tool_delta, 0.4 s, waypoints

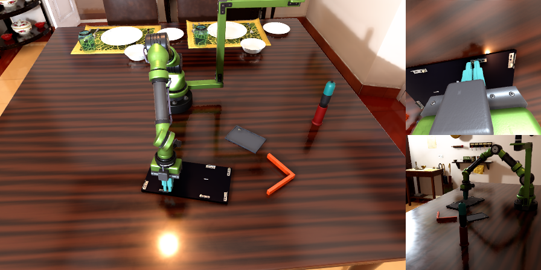R -124 841 595, -2 100 -10, -99 0 17, 6. Camera 865, 0 70 71, 100 0 0

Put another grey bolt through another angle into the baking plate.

R500500498500500500553
